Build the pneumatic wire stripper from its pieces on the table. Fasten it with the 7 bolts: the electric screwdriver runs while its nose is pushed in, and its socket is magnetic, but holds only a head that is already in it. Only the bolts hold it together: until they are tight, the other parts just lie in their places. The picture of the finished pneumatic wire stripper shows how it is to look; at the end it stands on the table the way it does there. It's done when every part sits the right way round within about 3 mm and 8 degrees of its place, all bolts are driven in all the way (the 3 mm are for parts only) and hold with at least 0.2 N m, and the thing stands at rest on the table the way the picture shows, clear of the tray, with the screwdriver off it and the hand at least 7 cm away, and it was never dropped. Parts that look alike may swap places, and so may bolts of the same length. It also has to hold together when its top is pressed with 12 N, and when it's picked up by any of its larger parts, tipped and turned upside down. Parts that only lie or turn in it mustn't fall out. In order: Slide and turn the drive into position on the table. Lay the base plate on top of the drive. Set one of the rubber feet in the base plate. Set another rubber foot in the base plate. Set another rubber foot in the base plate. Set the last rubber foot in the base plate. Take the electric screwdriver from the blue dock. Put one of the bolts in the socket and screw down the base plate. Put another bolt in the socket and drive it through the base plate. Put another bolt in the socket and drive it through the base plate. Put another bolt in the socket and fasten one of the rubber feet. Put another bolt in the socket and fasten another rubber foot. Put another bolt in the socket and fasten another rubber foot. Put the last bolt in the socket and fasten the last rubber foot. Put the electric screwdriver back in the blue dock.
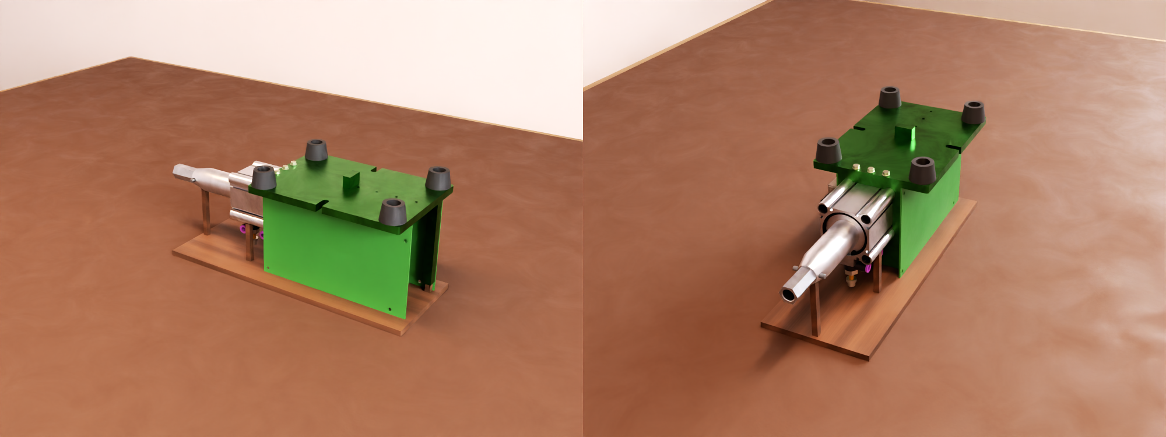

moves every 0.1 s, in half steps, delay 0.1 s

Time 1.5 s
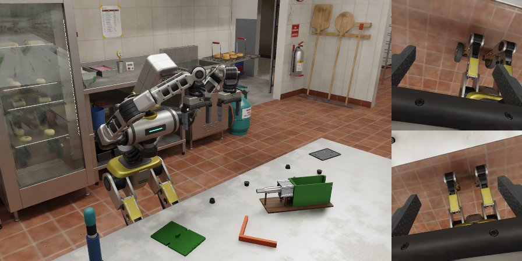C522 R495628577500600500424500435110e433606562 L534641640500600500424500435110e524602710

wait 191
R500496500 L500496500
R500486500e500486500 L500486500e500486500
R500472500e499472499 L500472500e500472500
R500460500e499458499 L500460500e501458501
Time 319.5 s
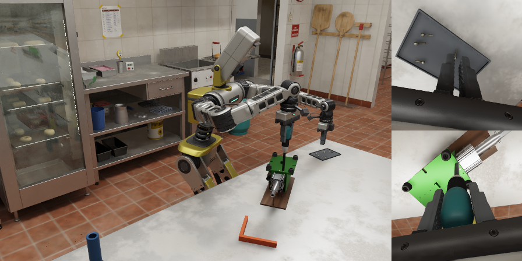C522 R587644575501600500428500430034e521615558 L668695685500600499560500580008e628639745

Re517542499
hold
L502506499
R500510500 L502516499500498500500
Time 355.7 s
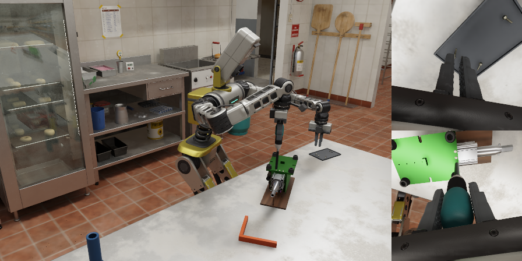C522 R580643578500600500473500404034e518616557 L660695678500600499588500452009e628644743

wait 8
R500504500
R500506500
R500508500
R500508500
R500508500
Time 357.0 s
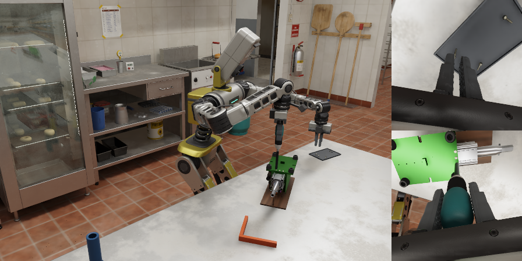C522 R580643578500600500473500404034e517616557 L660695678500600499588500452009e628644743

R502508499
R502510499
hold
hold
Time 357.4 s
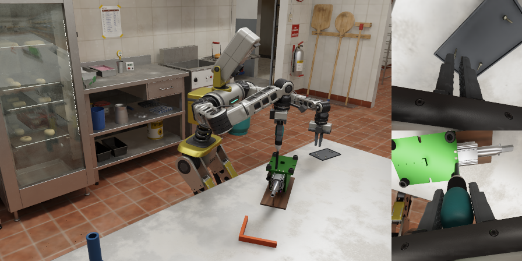C522 R580644578500600500473500404034e517617557 L660695678500600499588500452009e628644743

R500510500
hold
hold
hold
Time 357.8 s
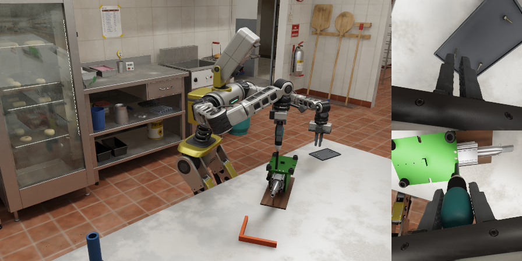C522 R580644578500600499473500404034e517617557 L660695678500600499588500452009e628644743

R502510499
hold
hold
R500510500
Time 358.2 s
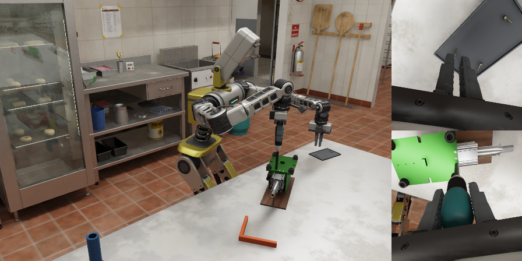C522 R580644578500600500473500404034e517617557 L660695678500600499588500452009e628644743

hold
hold
R502510499
hold
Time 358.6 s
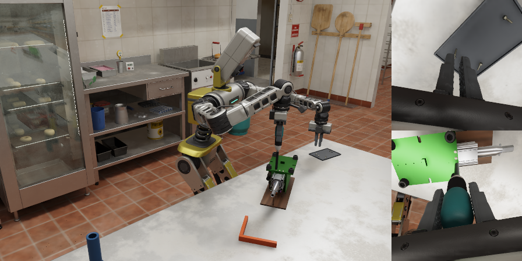C522 R580644578500600499473499404034e517617557 L660695678500600499588500452009e628644743

hold
hold
Re514540498
R500510500
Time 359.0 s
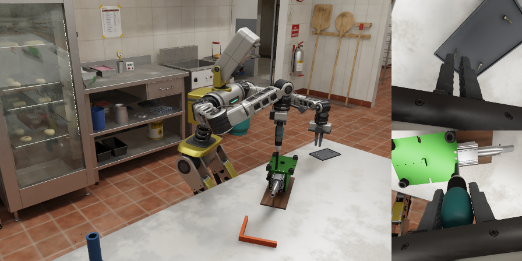C522 R580644578500600499473499404034e517617557 L660695678500600499588500452009e628644743

hold
hold
hold
R502510499
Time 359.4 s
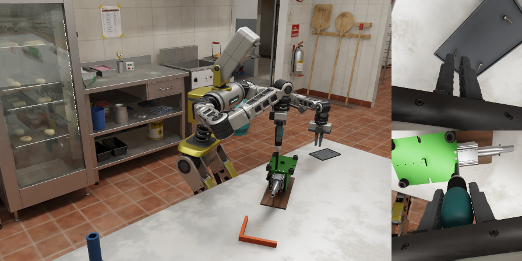C522 R580644578500600499473499404034e519622557 L660695678500600499588500452009e628643743

hold
hold
L500502500500500500503
R500510500 L500508500500502500503
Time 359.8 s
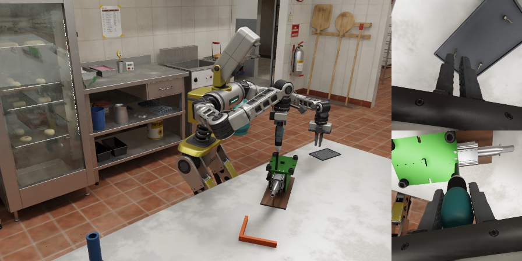C522 R580645578500600500473500404034e519622557 L660695678500600499588500452009e628643743

L500516500500502500503
R502510499 L499526498500504500497
L499534498500506500500
R502510499 L497536499500506500500
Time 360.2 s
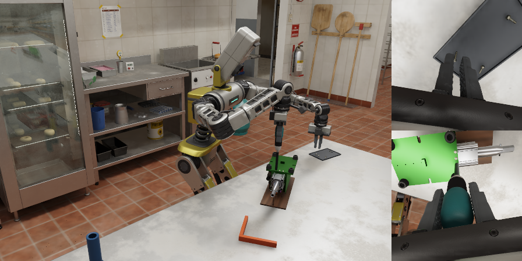C522 R580645578500600500473500404034e519622557 L659699678500600499586500450008e627644743

L497532499500504500500
L499528498
R500510500 L502522499
L502514499
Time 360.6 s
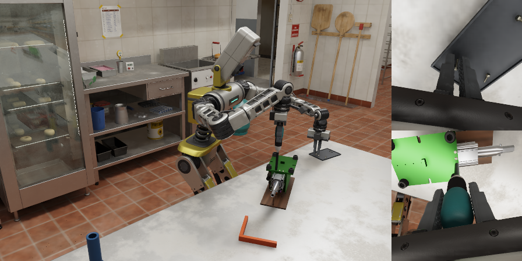C522 R580645578500600500473500404034e519622557 L659705678500600499585500448008e627647743

L502510499500500500503
R502510499 L502506499500500500503
hold
R502510499 L500502500500500500497
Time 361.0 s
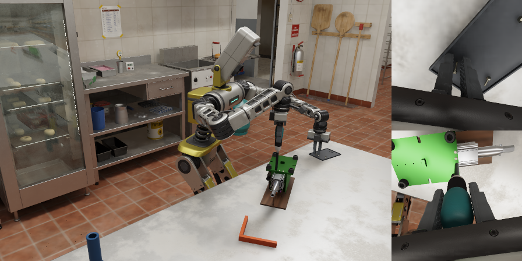C522 R580645578500600500473500404034e519622557 L659707678500600499585500448012e627648742

hold
R500512500 L500502500500500500497
hold
hold
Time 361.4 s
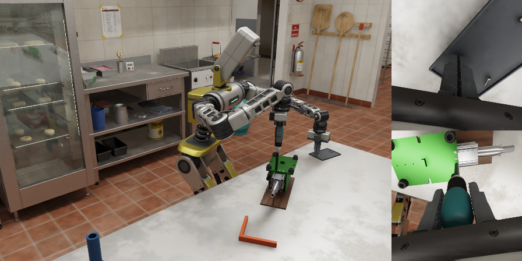C522 R580645578500600499473499404034e519622557 L659707678500600499585500448002e626648742

R502510499 L504502500
L509502500
hold
L504502498500500500506
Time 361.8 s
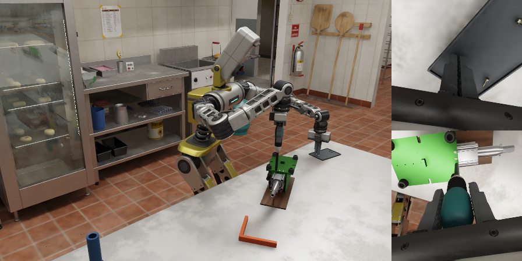C522 R580645578500600500473500404034e519622557 L660707678500600499585500448002e627648742

hold
hold
L498502496
L498502495
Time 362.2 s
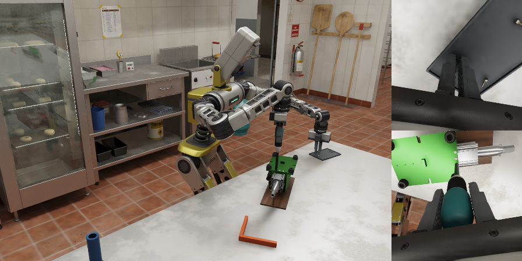C522 R580645578500600500473500404034e519622557 L660707678500600499585500448006e627648742

hold
hold
L498502496500500500497
hold
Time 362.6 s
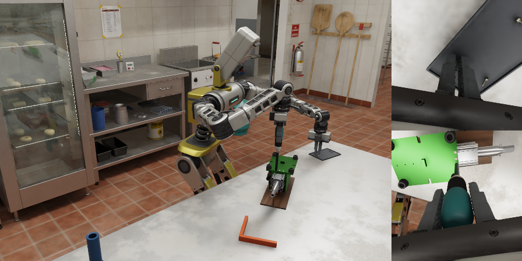C522 R580645578500600499473500404034e519622557 L660707678500600499585500448006e627648742

hold
hold
hold
hold
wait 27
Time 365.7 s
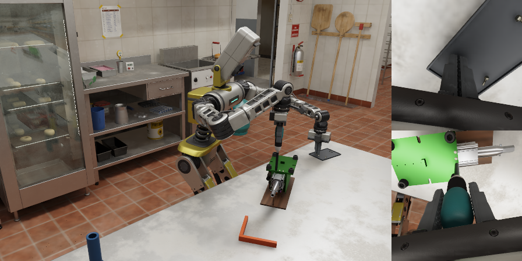C522 R580645578500600500473500404034e519622557 L660707677500600499585500448002e627648742

hold
hold
hold
hold
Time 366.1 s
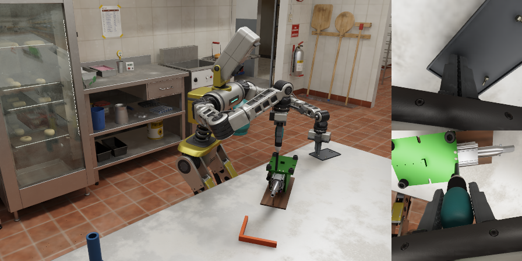C522 R580645578500600500473500404034e519622557 L660707677500600499585500448002e627648742

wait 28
L502500499
R502508499 L501494497498500501500
R502504499e493492499 L496482495495500502500
R500498500 L487464490485498506500
R501490502e494480501 L475450483474496509500
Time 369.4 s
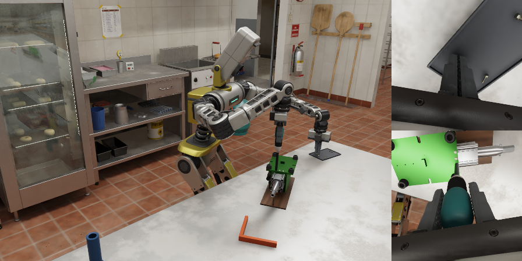C522 R580645578500600500473500404034e519621557 L659705677499600498585500448002e627647742

R504478505500502500500e497470503 L460440468463496514500
R507462512e505460507 L445434454452494521500
R517448528501504497500e517448514 L434432448445492524500
R528452544500506500500e527438521 L427436443443492525500
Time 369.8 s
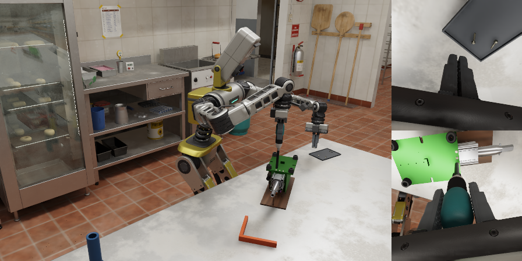C522 R581640579500600500472500404034e519615558 L651693670489595472587495451002e625646750

R540458561500508500500e538430531 L424440437444494527500
R546462576500510500500e544424542 L425440434444494527500
R550470583500510500500e547424552 L423446433443494529500
R553474586499510498500e553438555 L425450433443496529500
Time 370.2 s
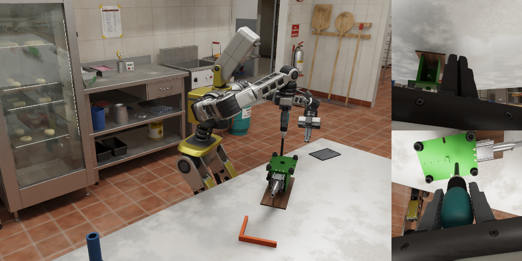C522 R589632591499600500467500406034e527601564 L635680657476573436591493458002e620649758

R551478587499510498500 L428456431443496529500
R551482587500510500500 L435460432445496529500
R551486587502510499500e561478560 L446468443450498526500
R552486584502510499500 L458476455459498520500
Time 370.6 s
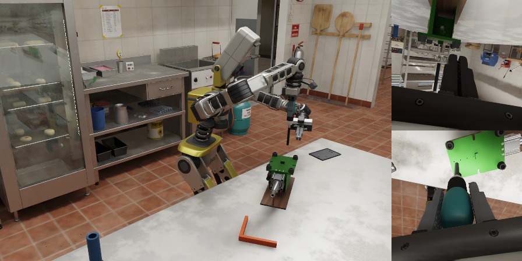C522 R600627610499600499459499409034e540591576 L620669643467534412593497463002e615659759

R550488579499510498500 L475486467471498515500
R547492573499510498500 L488492481482500510500
R538494562499510498500 L495498493491500504500
R527494547502508499500 L497500499
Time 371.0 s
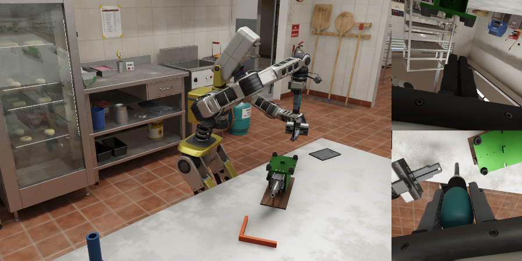C522 R611625627500600499453499412034e552588591 L614666635465509407594500465002e611670755

R517494530
R509496516500502500500
hold
R501498502
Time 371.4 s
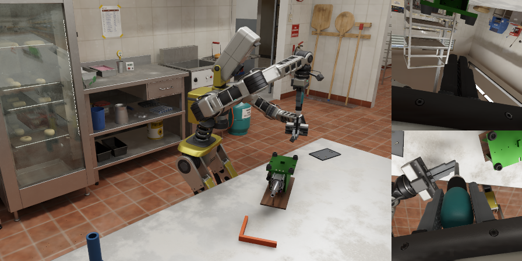C522 R615624634500600500449500414034e556588598 L614666635465508407594500465002e610670754

hold
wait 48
R498500501
R495504504
R493506505
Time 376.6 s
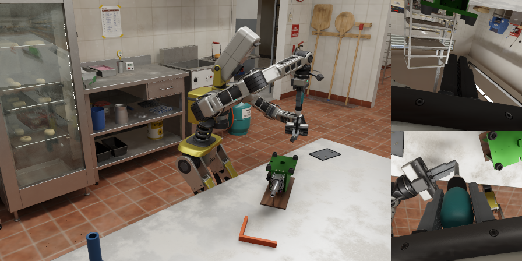C522 R615624635500600499449500414034e556588598 L614666635465508407594500465002e610670754

R493508505
R495510502
R498512501
R500514500
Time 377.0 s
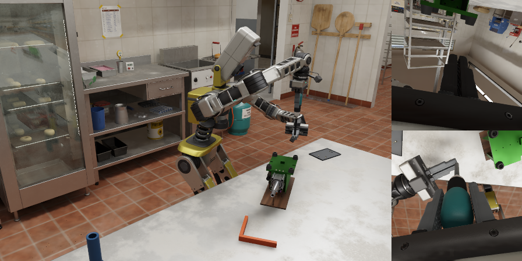C522 R614626636500600500449500414034e556588597 L614666635465508407594500465002e610670754

R500516500
hold
R500510500
hold
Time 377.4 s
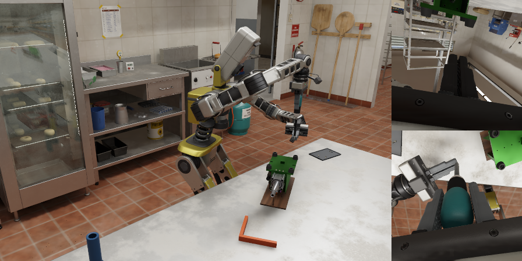C522 R614628636500600500449500414034e556589596 L614666635465509407594500465002e610670755

R500510500
R500508500 L500494500
R500506500
R500500500
R500496500
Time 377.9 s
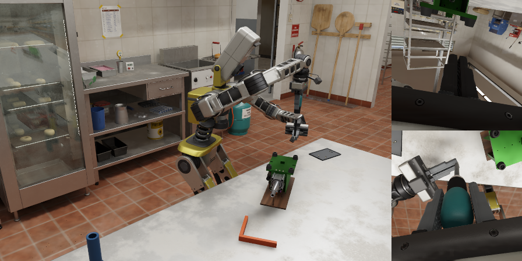C522 R614628636500600500449500414034e556589596 L614666635465509407594500465002e610670755

hold
R500502500500500500500
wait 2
Re522542490
hold
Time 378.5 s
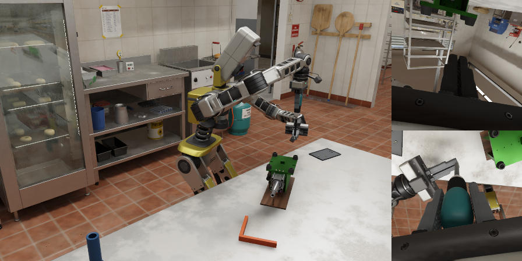C522 R614627636500600500449500414034e556589596 L614666635465509407594500465002e610670755

hold
hold
hold
hold
